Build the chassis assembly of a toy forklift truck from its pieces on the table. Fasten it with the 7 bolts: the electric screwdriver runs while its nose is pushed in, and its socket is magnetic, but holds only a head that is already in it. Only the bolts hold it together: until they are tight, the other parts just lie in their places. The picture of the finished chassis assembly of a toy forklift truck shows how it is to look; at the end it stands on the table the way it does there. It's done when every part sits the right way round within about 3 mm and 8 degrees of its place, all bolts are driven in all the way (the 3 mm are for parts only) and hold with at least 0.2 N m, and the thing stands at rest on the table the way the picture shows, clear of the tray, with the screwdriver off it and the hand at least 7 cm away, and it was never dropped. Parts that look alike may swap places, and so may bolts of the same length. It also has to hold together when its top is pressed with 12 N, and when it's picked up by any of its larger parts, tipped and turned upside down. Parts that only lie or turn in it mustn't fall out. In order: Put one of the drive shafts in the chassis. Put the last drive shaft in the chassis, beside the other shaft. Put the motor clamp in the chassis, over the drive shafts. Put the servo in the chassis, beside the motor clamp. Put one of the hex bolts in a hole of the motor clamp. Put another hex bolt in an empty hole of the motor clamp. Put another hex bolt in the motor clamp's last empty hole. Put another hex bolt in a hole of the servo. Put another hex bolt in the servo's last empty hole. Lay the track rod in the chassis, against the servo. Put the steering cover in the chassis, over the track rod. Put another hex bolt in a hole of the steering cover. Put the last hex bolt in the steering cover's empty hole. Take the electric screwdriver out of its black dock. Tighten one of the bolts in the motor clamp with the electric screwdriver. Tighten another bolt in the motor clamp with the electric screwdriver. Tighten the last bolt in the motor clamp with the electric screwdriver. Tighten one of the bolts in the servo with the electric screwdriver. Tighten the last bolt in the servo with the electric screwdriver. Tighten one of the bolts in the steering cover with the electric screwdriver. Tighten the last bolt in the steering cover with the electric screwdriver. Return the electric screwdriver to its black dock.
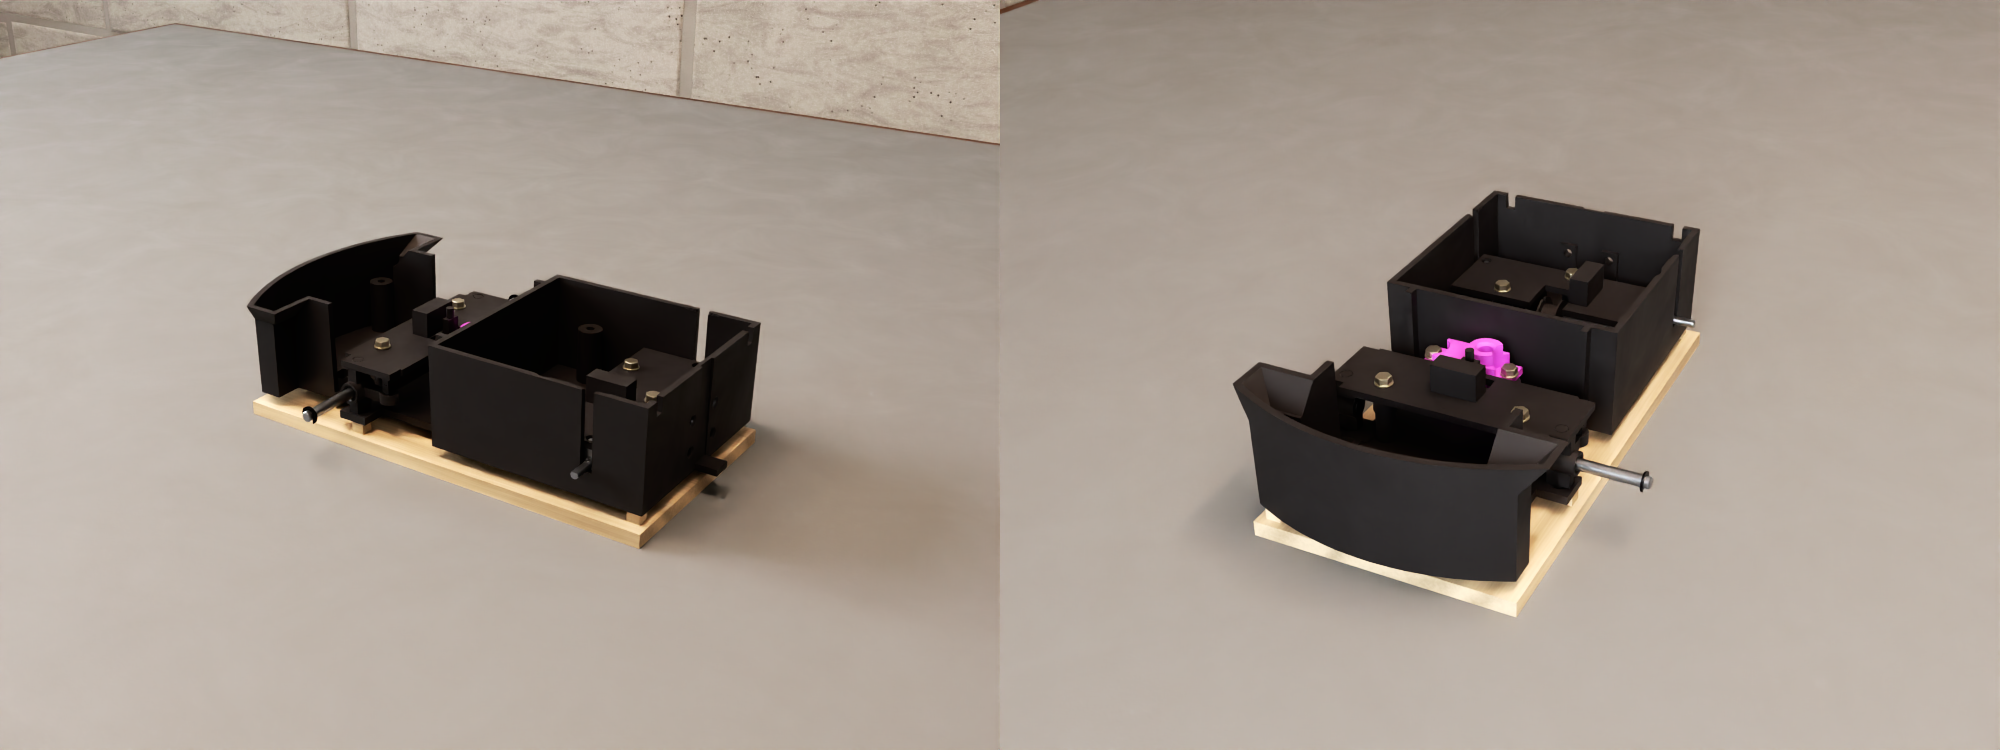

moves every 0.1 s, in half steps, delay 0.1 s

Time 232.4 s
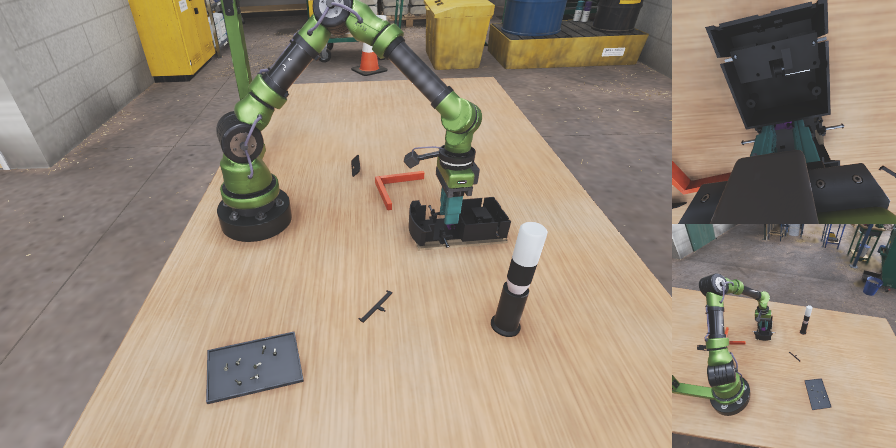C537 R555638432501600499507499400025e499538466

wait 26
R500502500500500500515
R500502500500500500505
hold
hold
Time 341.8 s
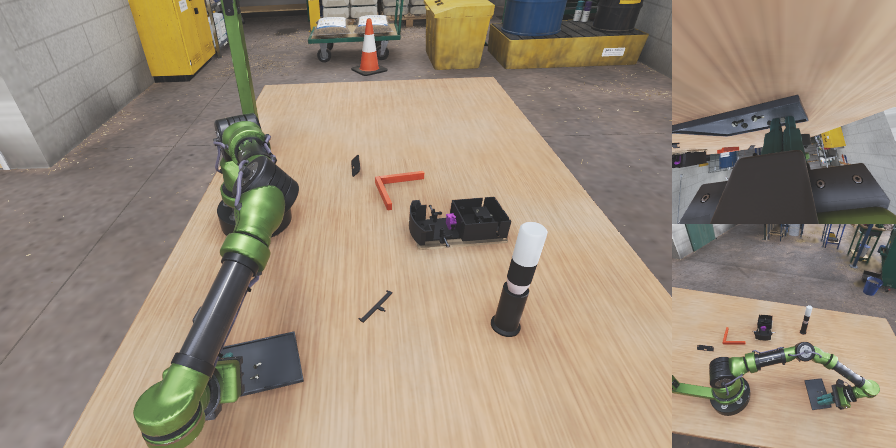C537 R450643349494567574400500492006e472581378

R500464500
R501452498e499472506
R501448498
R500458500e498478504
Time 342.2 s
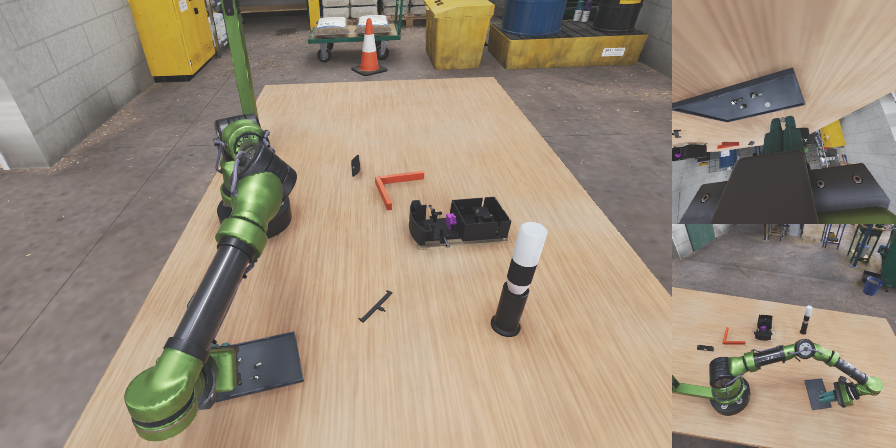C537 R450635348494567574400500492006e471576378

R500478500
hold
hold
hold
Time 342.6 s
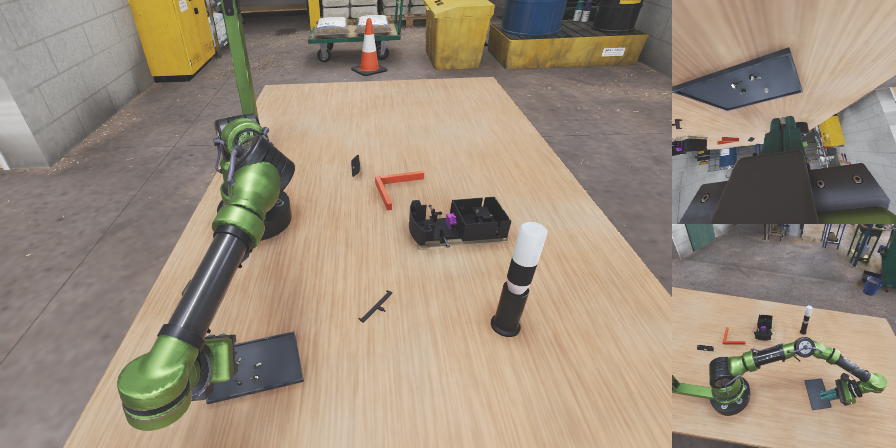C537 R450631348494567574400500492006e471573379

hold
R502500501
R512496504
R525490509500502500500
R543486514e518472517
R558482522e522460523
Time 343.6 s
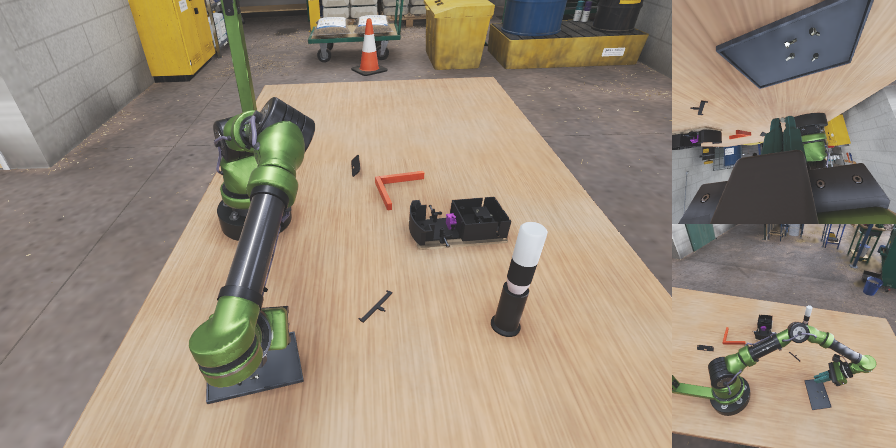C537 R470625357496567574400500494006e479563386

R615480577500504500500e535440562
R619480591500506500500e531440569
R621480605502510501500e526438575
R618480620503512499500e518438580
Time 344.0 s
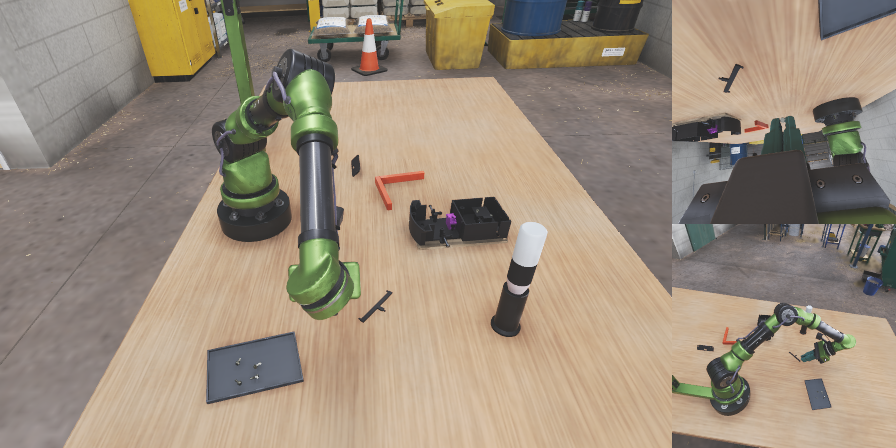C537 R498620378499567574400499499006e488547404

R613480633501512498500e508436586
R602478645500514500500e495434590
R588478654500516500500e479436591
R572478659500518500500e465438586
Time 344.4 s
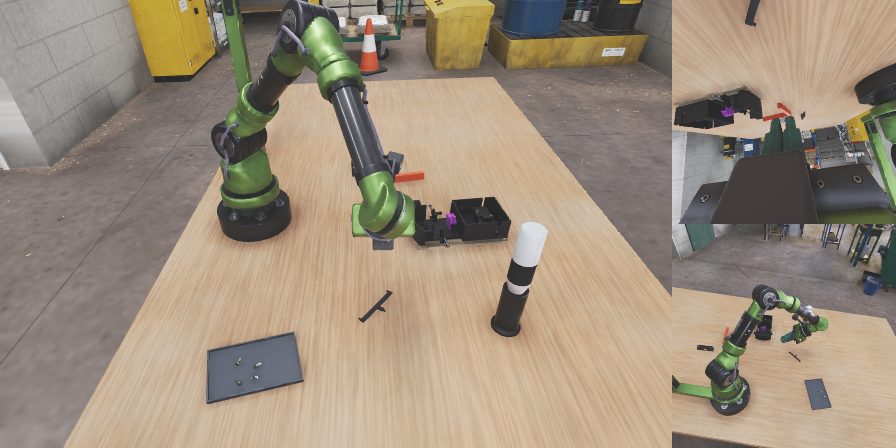C537 R520616408506567574400500509006e487533423

R552478657500518500500
R534480649500518500500e446450571
R518484636501516498500
R504488620501514498500
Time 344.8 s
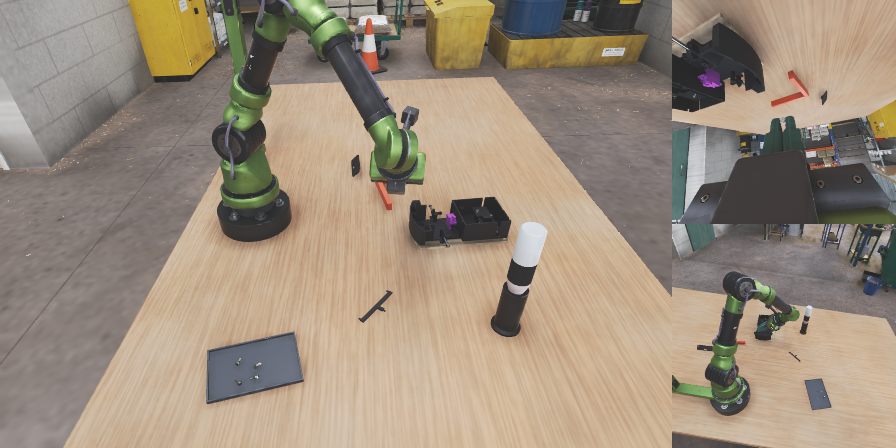C537 R528612441516568572402500521006e476522439

R493490603502514501500
R488492586502512501500
R485496571500510500500
R484498555500508500500
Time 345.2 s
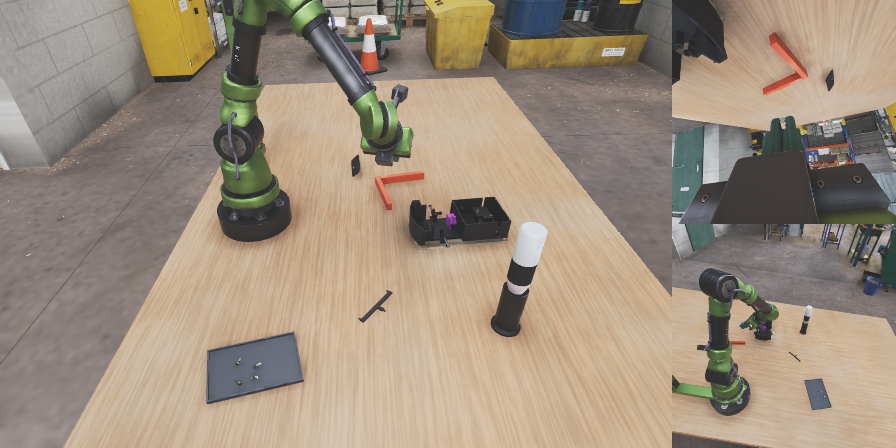C537 R527611459521567571404500529006e468518445

R486498538500506500500
R492498523
R496500512
hold
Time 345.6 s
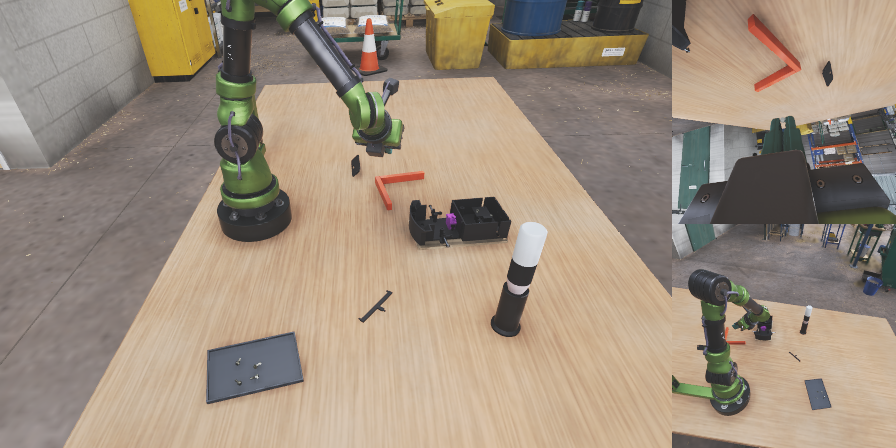C537 R524610466524567570405500532006e461516447

R500500500
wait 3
R500522500
R501554498
R499574497500502500500e567520486
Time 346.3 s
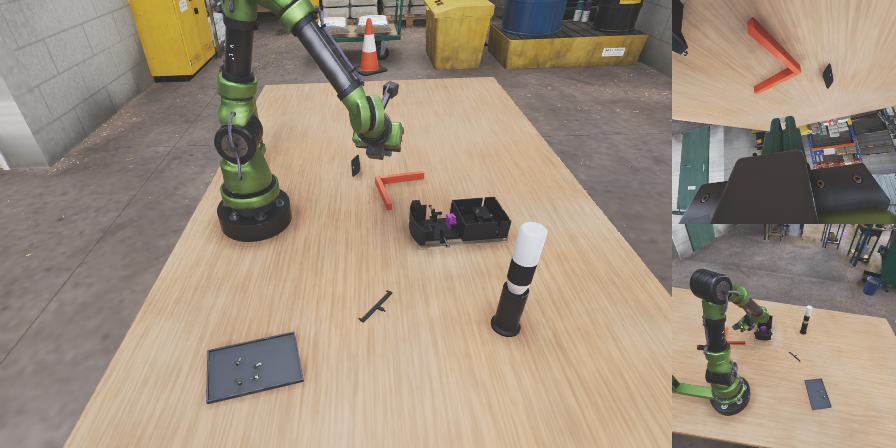C537 R524616466523567570405500532006e466517447

R498578499
R498572499
R498564499
R500550500
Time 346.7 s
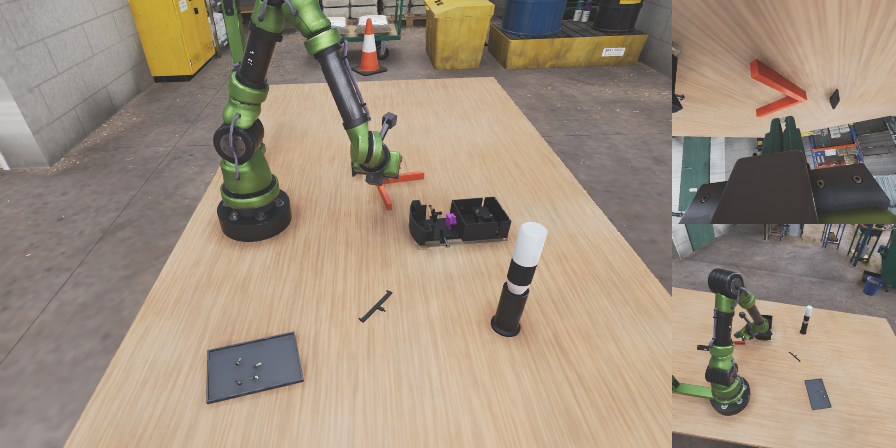C537 R524631466524567570406500533006e480523443

R500536500
R498526499
R498518499
R500510500
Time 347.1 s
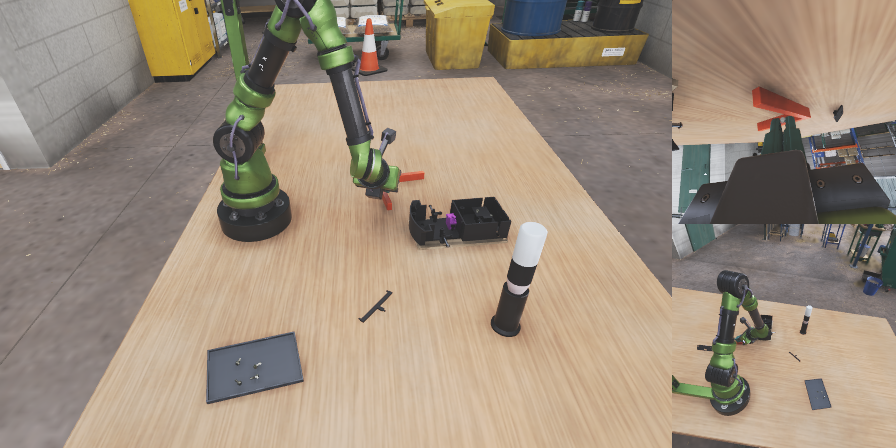C537 R524637466524567570406500533006e485526442

R500504500
hold
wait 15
R502502501
R504504502
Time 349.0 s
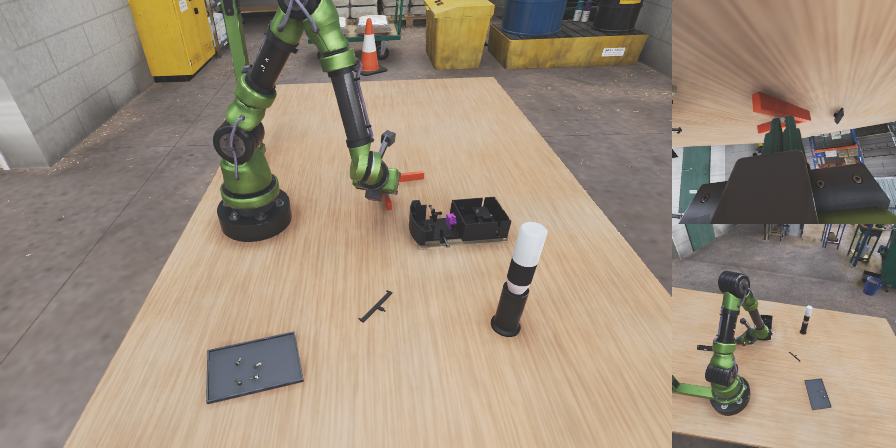C537 R524638466524567570406500533006e487527442

R502506501
R499504502500500500516
R500502500
hold
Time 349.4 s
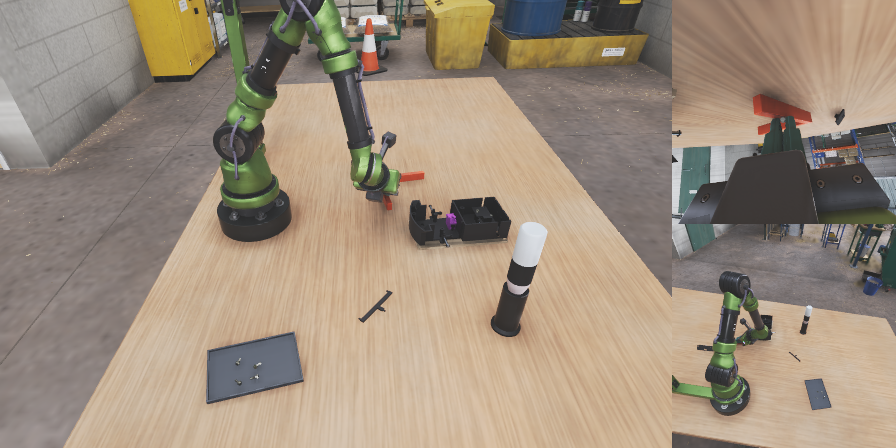C537 R524639466524567570406500533006e488528442

hold
hold
hold
hold
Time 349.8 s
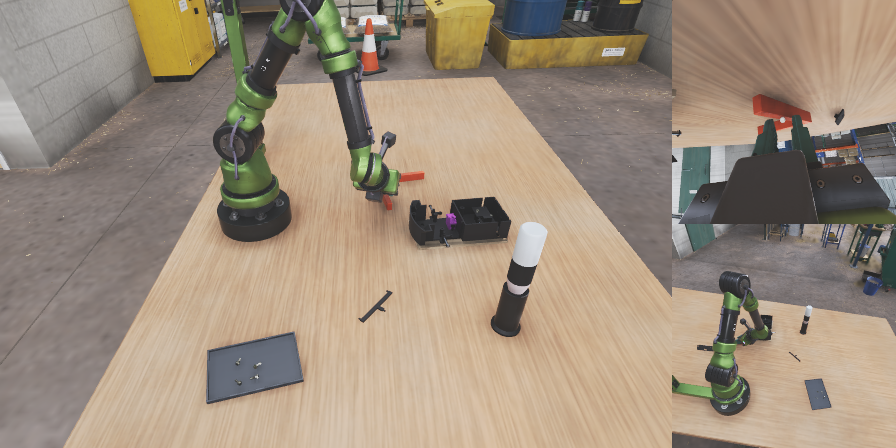C537 R524639466524567570406500533022e488528442

hold
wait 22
R500500500503500499500
R498496499517500493500
R497492496532500487500
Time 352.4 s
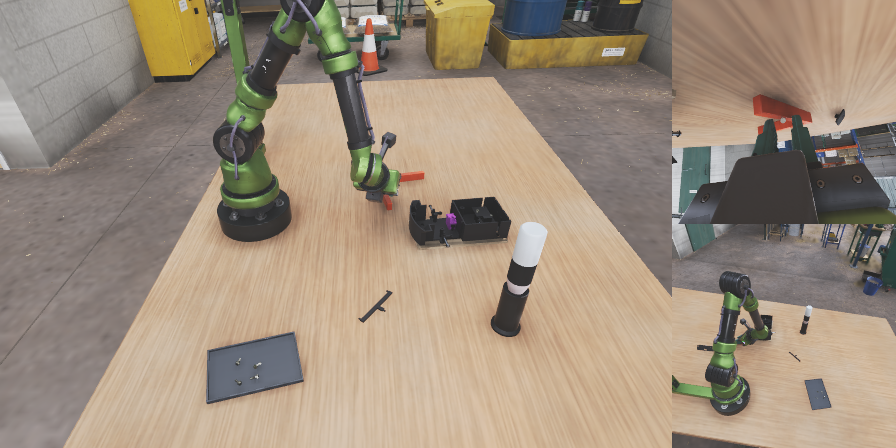C537 R524639466525566571406500533022e489529440

R498492495544500485500
R499494493550500483500
R498496490548500483500
R498498492542500486500
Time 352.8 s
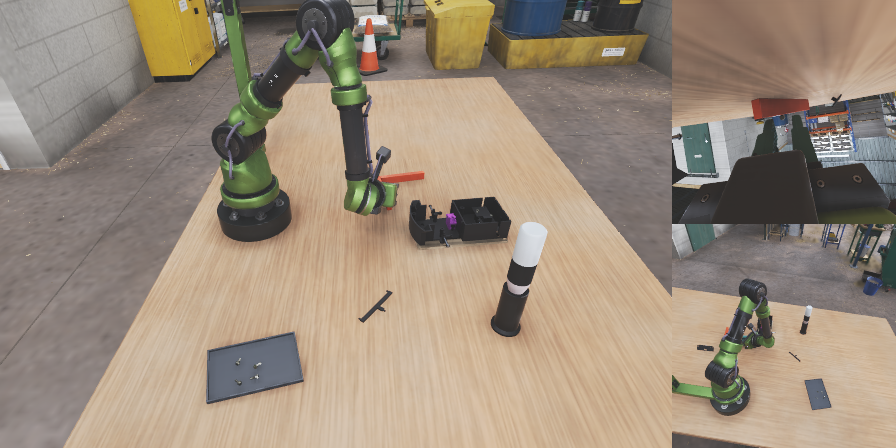C537 R524638465530541586406500533022e496538427

R499500497524500493500
R502502501
R503502504
R500502504
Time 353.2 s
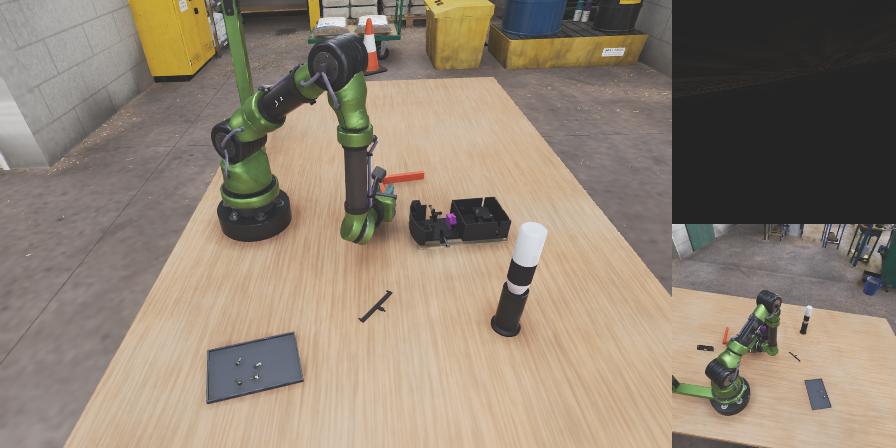C537 R524637464532521592406500533022e500548416

R500502504
hold
hold
hold
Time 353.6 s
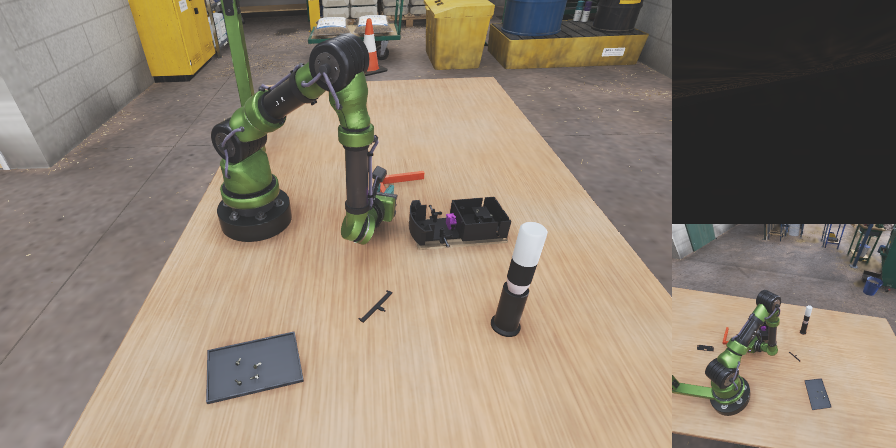C537 R524638465532521592406500533022e500548417

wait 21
R502498501
hold
R502500501
hold
hold
hold
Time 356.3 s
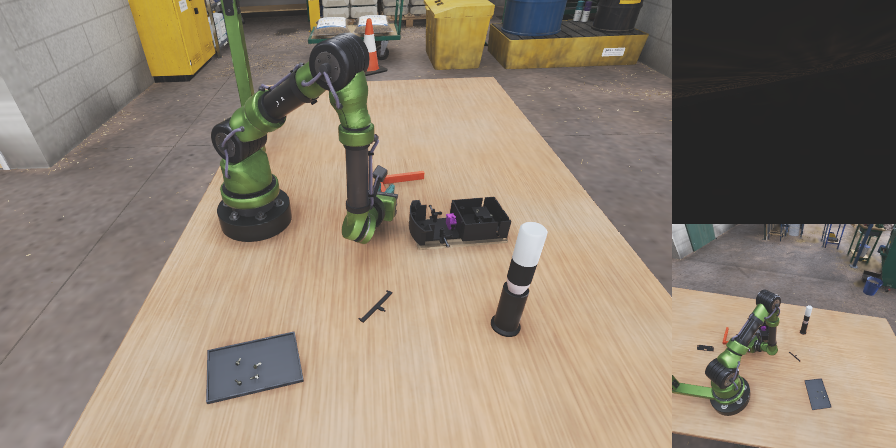C537 R524638465532521592406500533022e500548417

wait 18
R500500500500500500478
hold
hold
hold
hold
hold
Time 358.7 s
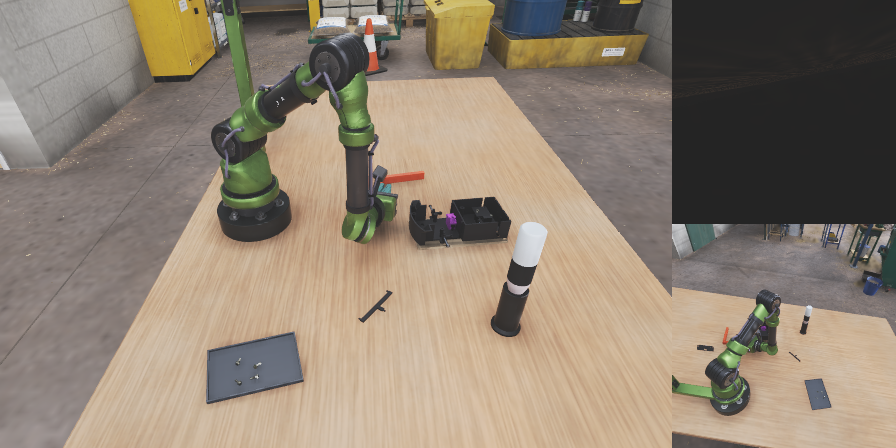C537 R524638465532521592406500533006e500548417

hold
hold
hold
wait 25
R500496500
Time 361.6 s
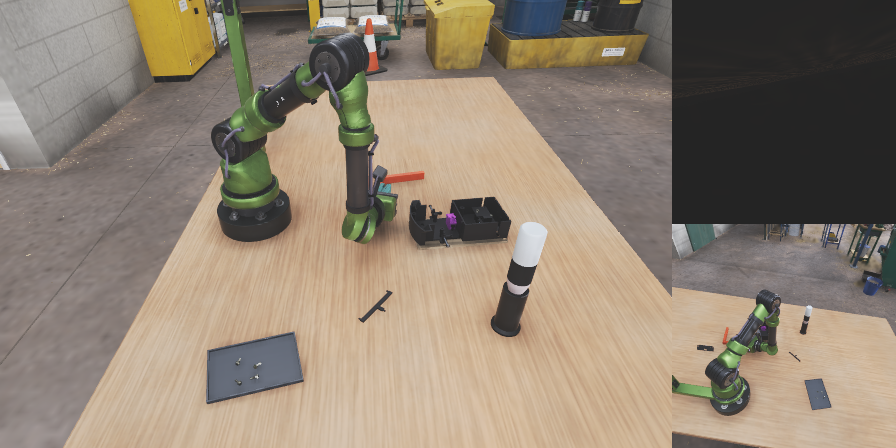C537 R524638465532521592406500533005e500548417

R500492500
R500484500
R500474500
R509460491494498499500
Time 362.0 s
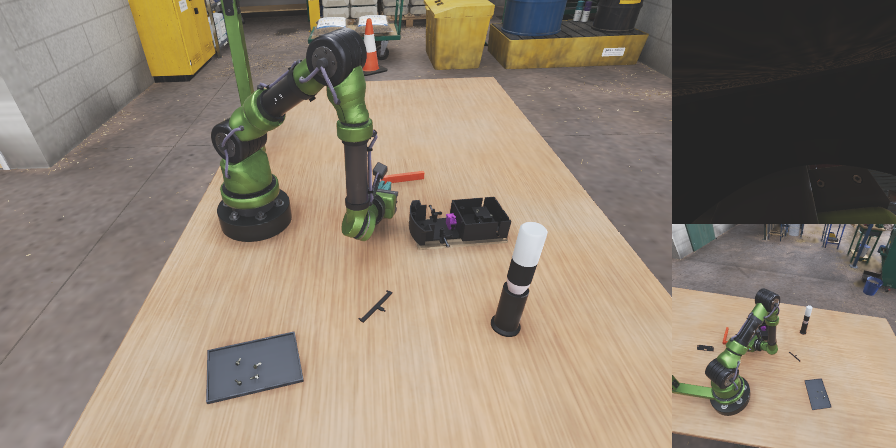C537 R524634465532522592406500533005e498545418

R524448481485498499500
R539446469470498500500
R557448458459496501500
R568456450449494502500
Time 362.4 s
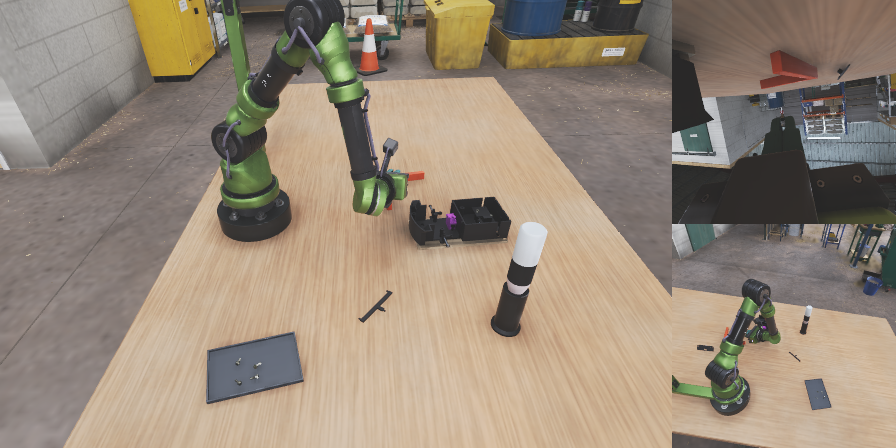C537 R532623459530540587405506530005e488531430

R573466444443494501500
R577474441440492502500
R578482439439490504500
R580490439438488505500
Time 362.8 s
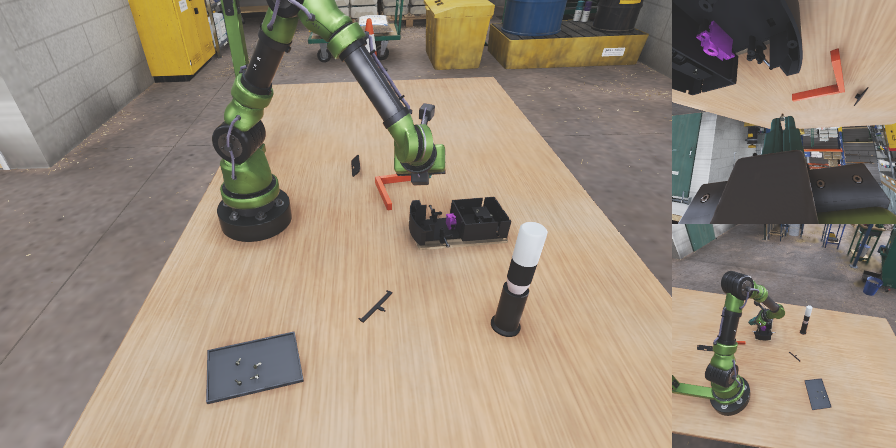C537 R548617446523574563403515519005e483525440

R581496437437486507500
R581506432436484509500
R583516429437484512500
R571534438449486511500
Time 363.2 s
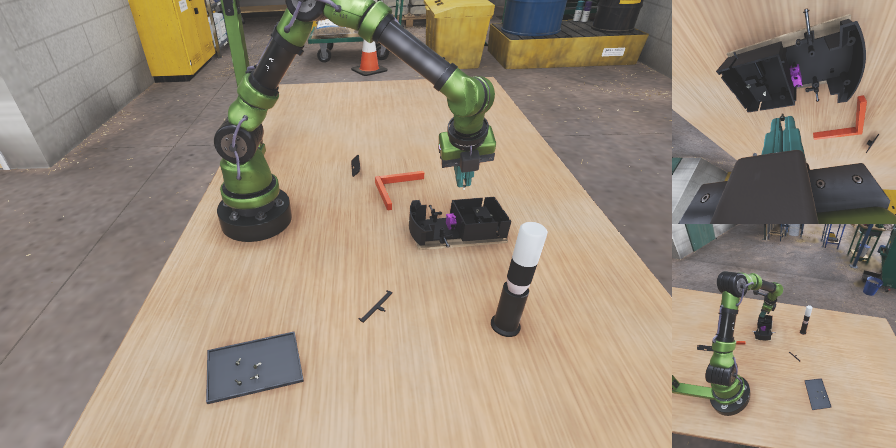C537 R566618432512596525401513500005e494532446

R551550455463490510500
R530554473478494507500
R513546489489496503500
R502530496
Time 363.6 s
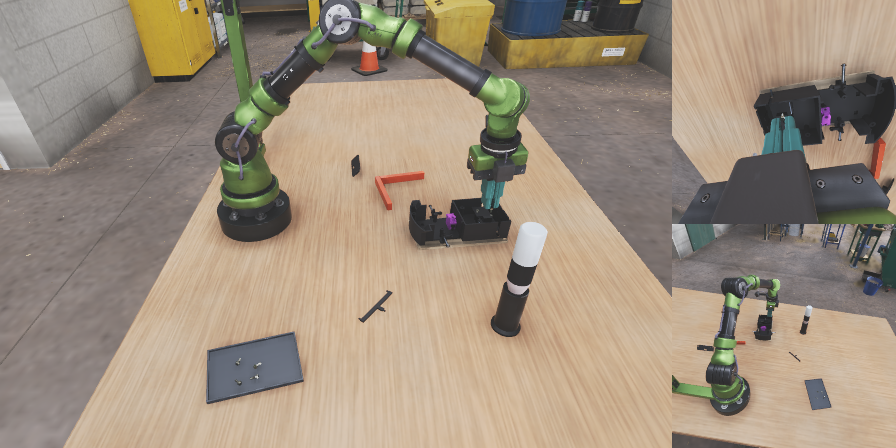C537 R574627425507600507400507493005e503541448

R500514500
hold
hold
hold
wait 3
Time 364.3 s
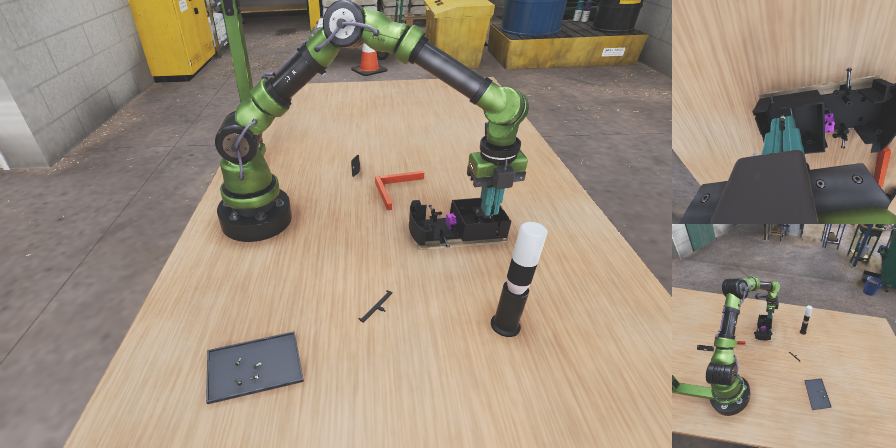C537 R574629425506600507400507493005e504541448

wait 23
R497502501
R495504502
R496510500
R498516499
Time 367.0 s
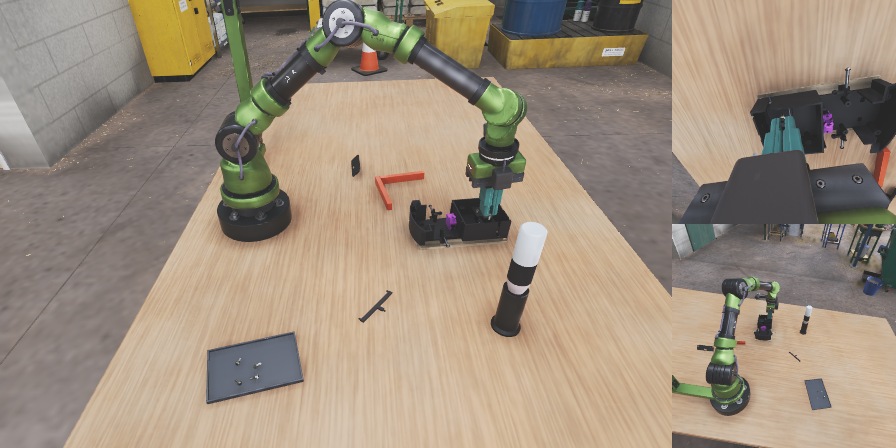C537 R573629425506600507400507493005e504541448

R499520497
R498520499
R500518500
R502514501
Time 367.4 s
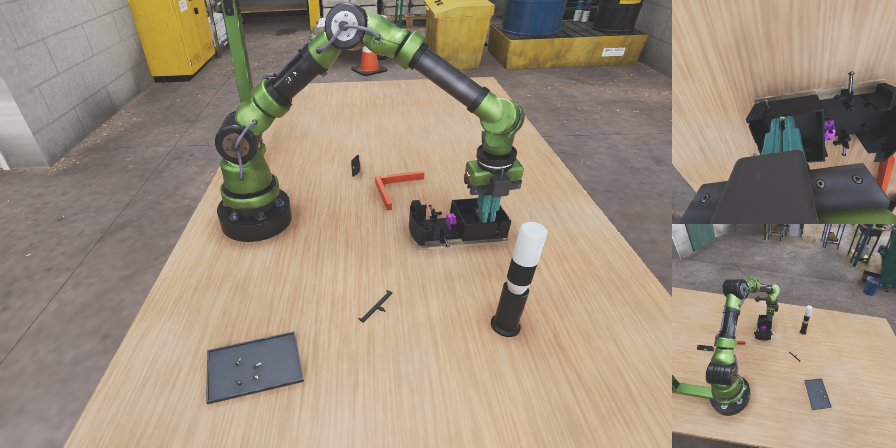C537 R573633425506600507401507493005e505542448

R503510499
R503506499
R501504498
R500504500
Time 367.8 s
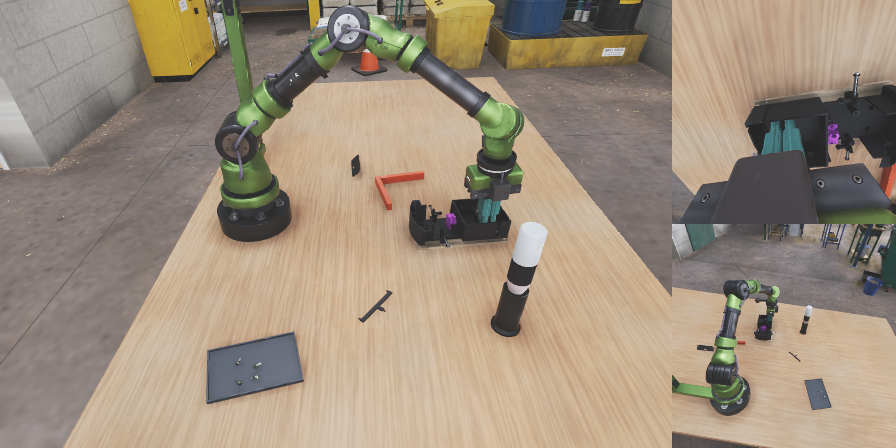C537 R573635425506600507400507493005e506543448

hold
R499504502
hold
hold
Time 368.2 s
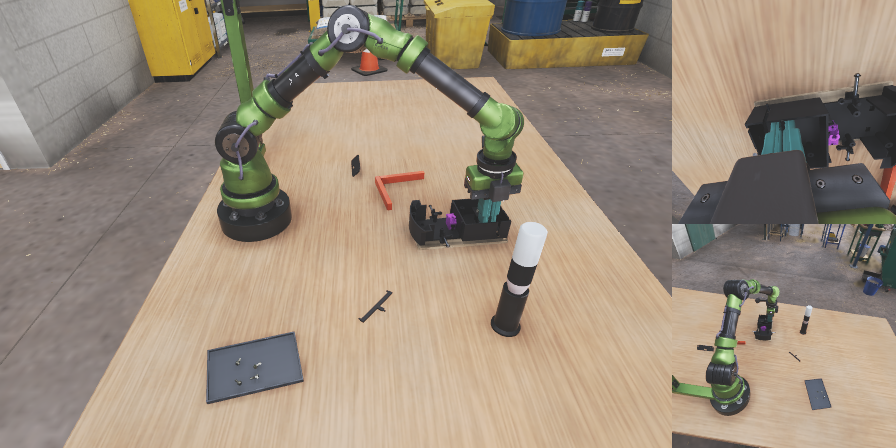C537 R573636425507600507401507493005e506543448

hold
hold
hold
hold
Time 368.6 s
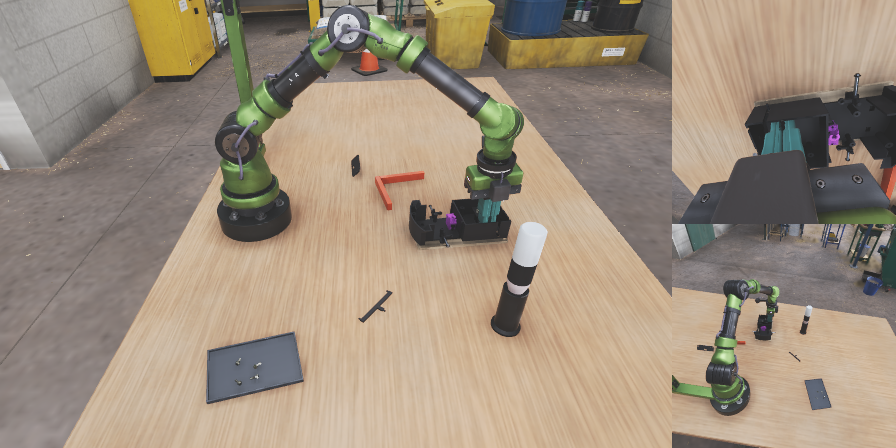C537 R573636425507600507401507493005e506543448

hold
hold
hold
hold
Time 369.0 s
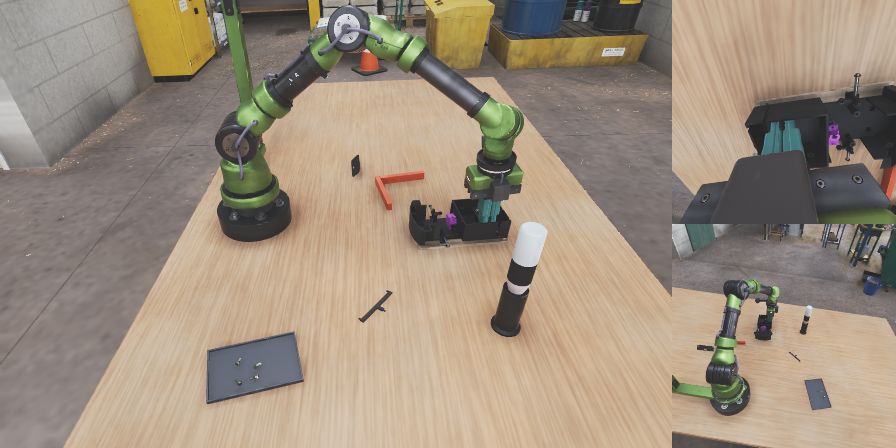C537 R573636425507600507401507493005e506543448

hold
hold
hold
hold
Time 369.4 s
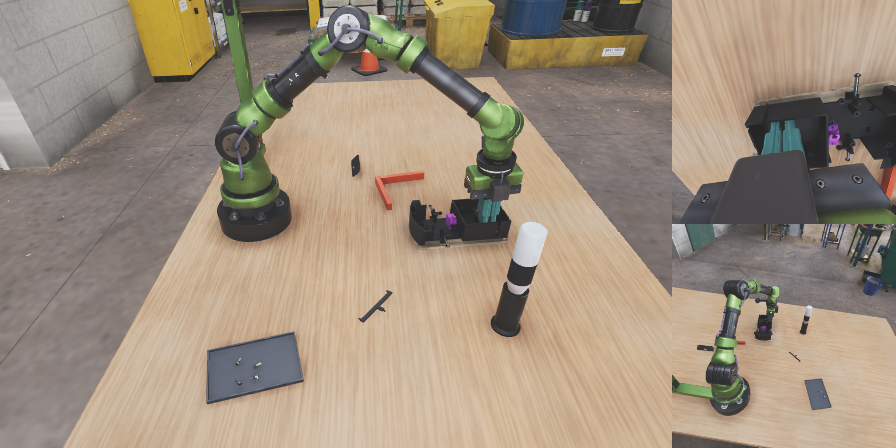C537 R573636425507600507401507493005e506543448

hold
hold
hold
hold
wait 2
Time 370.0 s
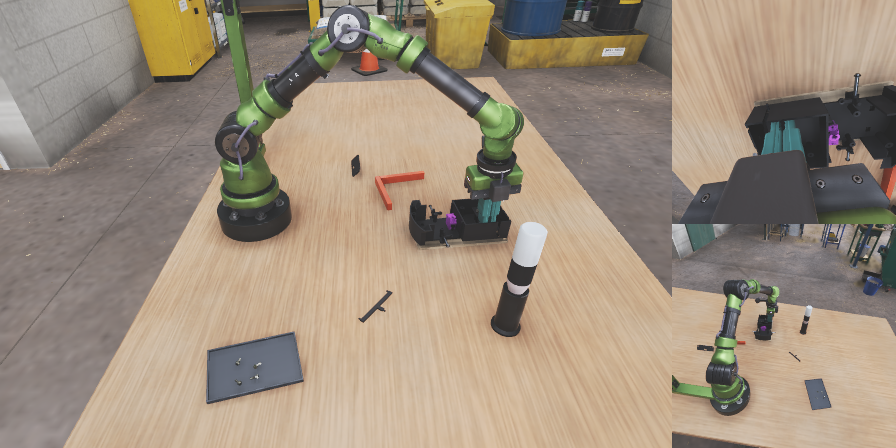C537 R573636425507600507401507493005e506543448

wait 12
R497502501
hold
R497502501
hold
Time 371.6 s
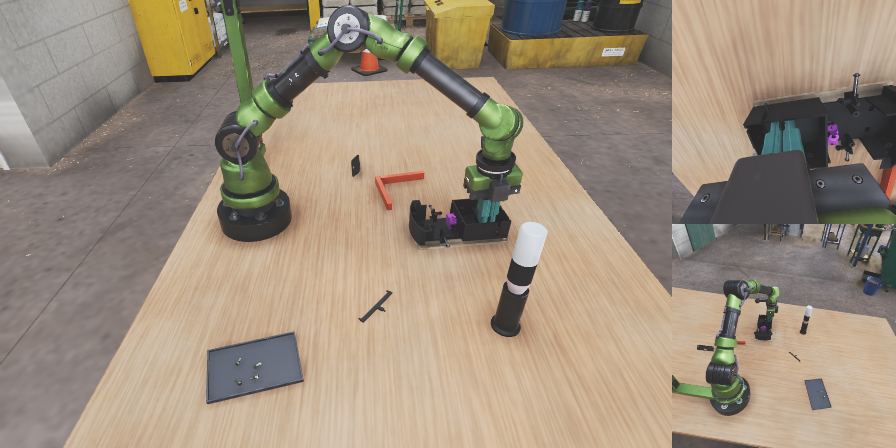C537 R573636425506600507401507493005e506543448

hold
R500502500
hold
hold
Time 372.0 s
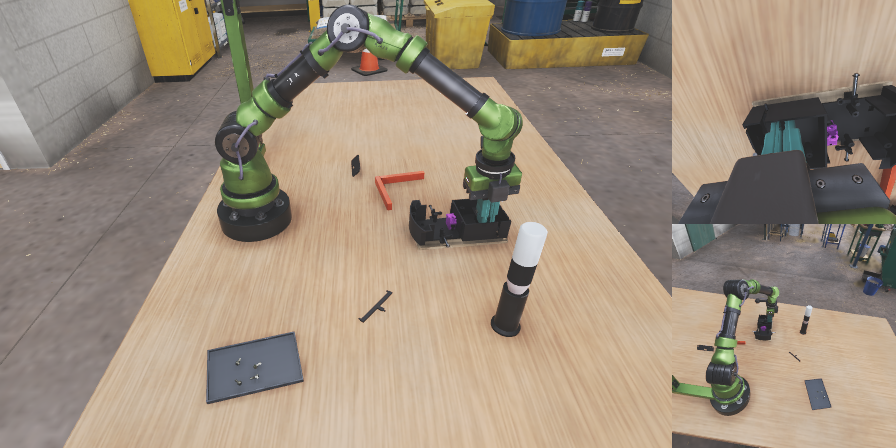C537 R573636425507600507401507493005e506543448

hold
hold
hold
hold
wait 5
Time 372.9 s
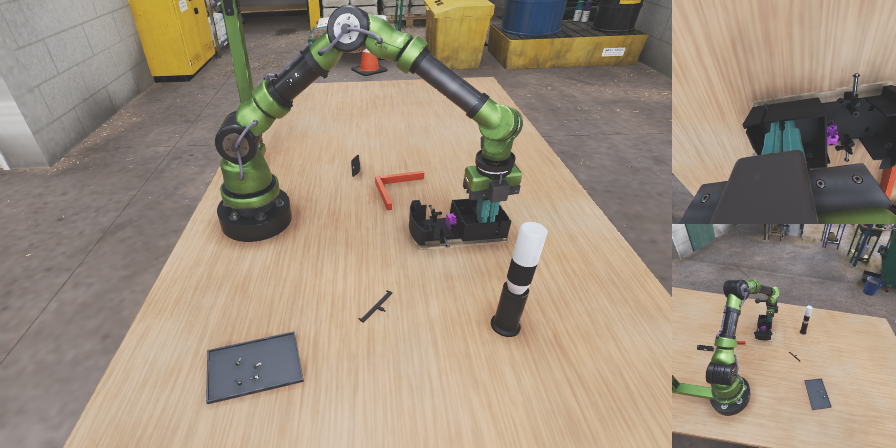C537 R573636425507600507401507493005e506543448

hold
hold
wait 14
R500502500500500500515
R500502500500500500505
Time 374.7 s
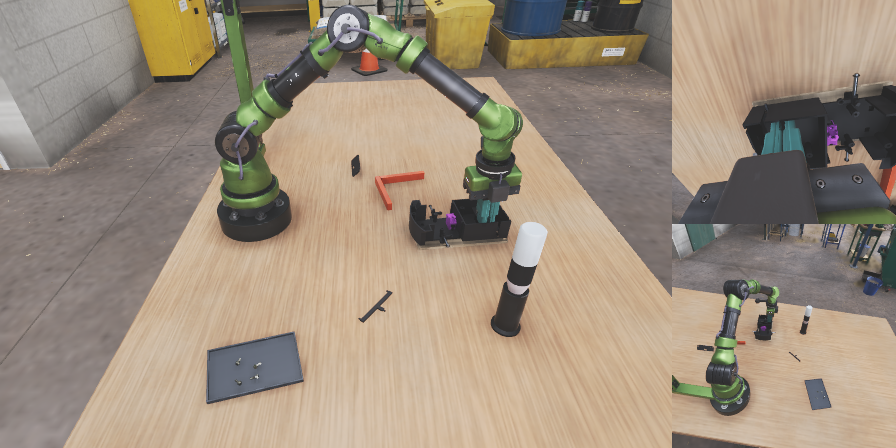C537 R573636425507600507401507493005e506543448

hold
hold
hold
hold
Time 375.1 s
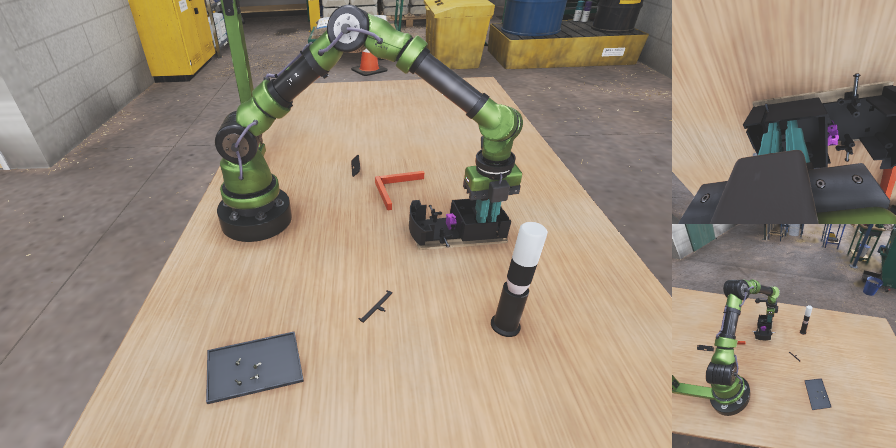C537 R573636425507599507401507493010e506543448

hold
hold
hold
hold
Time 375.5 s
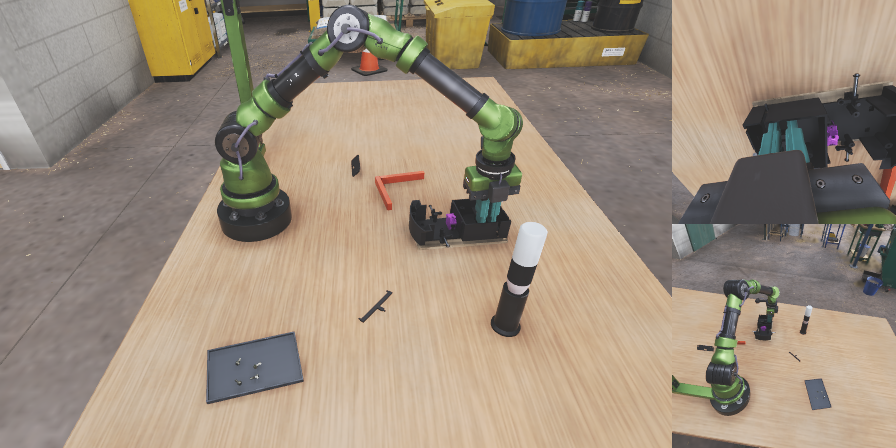C537 R573636425507599507401507493010e506543448

hold
hold
hold
hold
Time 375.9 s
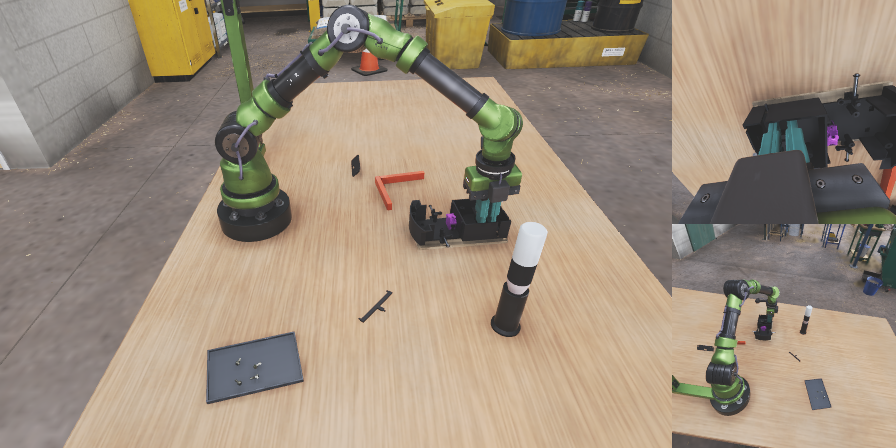C537 R573636425507599507401507493010e506543448

hold
hold
hold
hold
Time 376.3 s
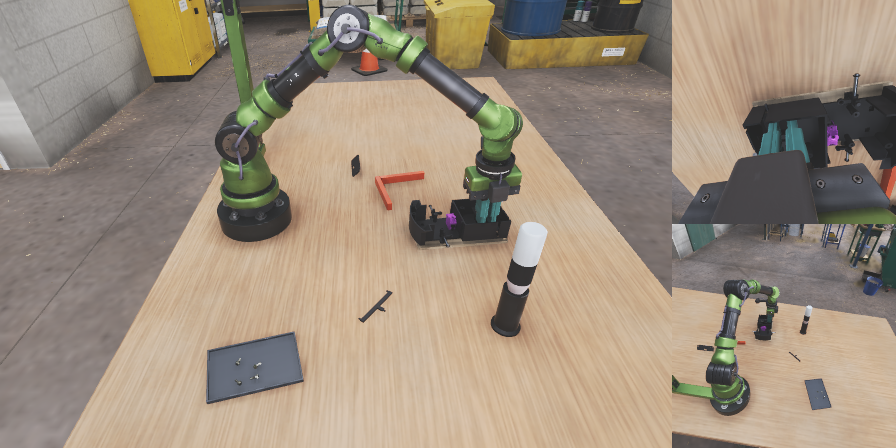C537 R573636425507599507401507493010e506543448

hold
hold
hold
hold
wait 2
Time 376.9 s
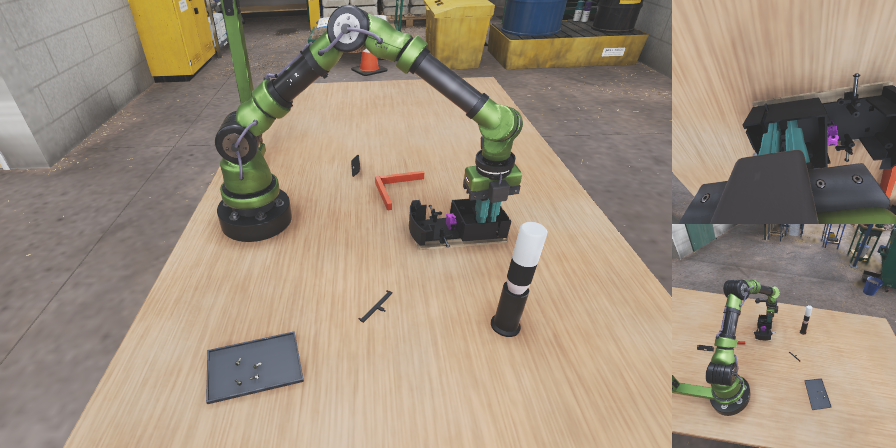C537 R573636425507599507401507493010e506543448

hold
hold
hold
hold
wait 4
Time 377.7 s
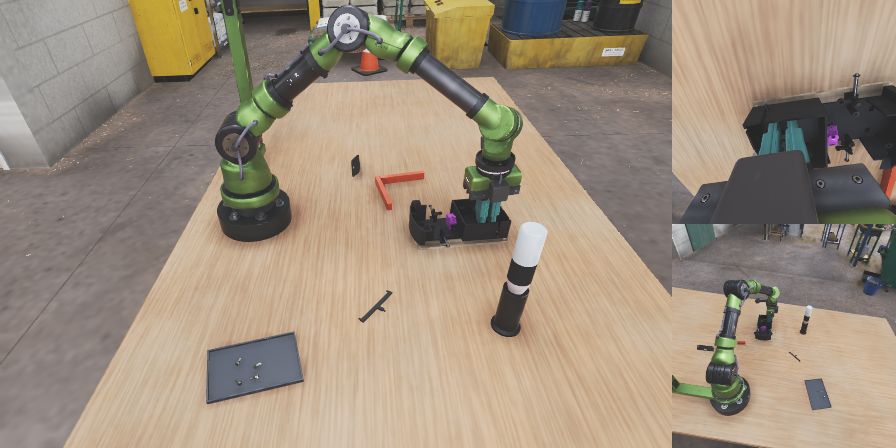C537 R573636425507599507401507493010e506543448

hold
hold
hold
hold
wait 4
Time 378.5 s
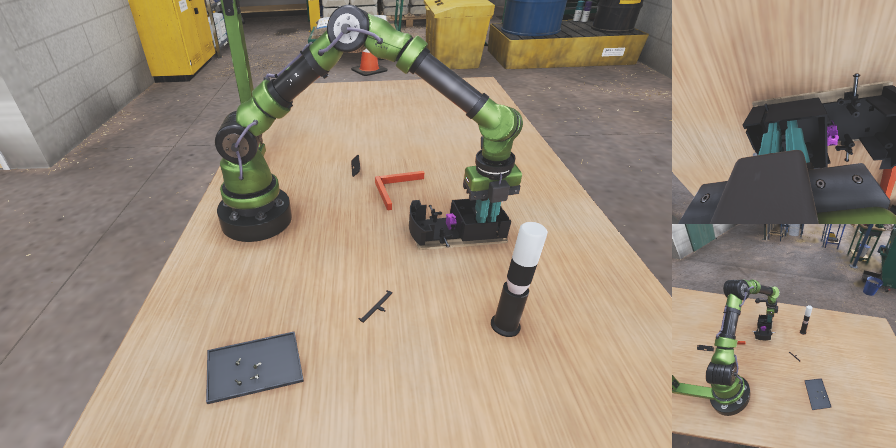C537 R573636425507599507401507493010e506543448

hold
hold
hold
hold
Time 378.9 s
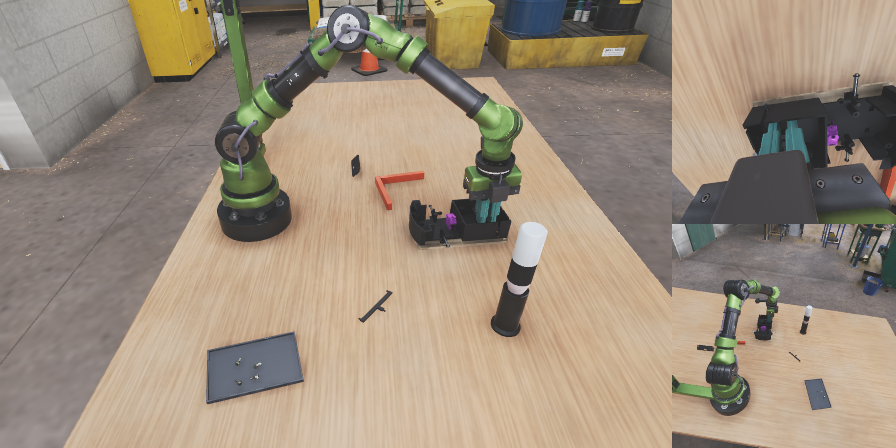C537 R573636425507600507401507493010e506543448

hold
hold
hold
hold
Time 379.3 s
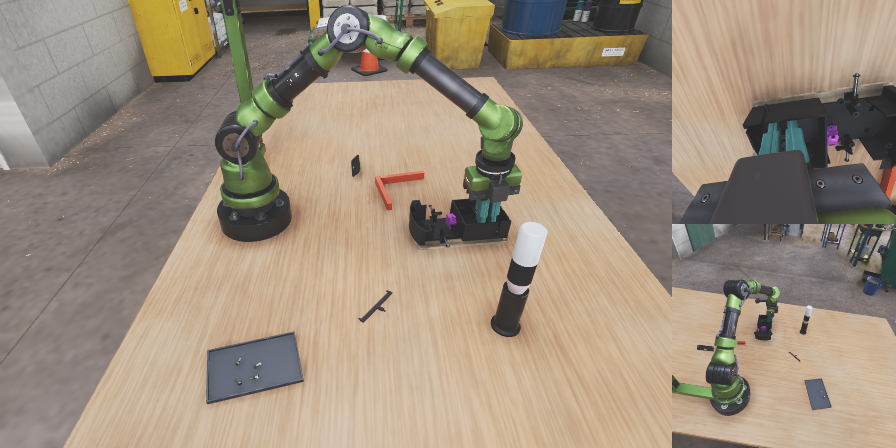C537 R573636425507600507401507493010e506543448

hold
hold
hold
hold
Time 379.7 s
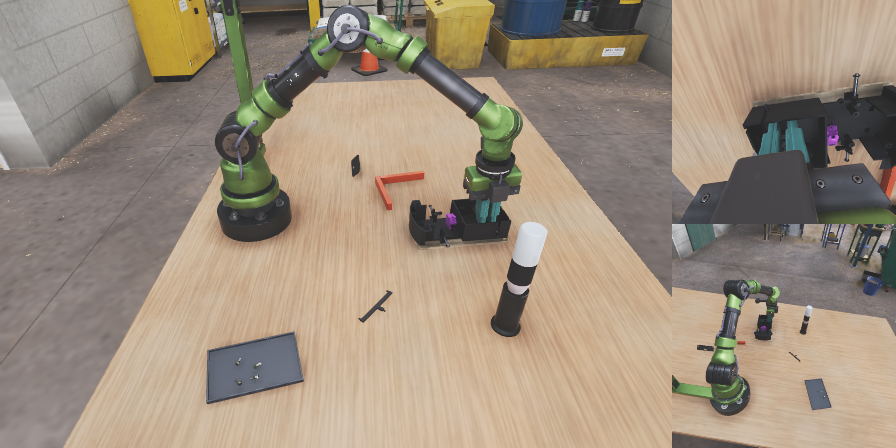C537 R573636425507600507401507493010e506543448

hold
hold
hold
hold
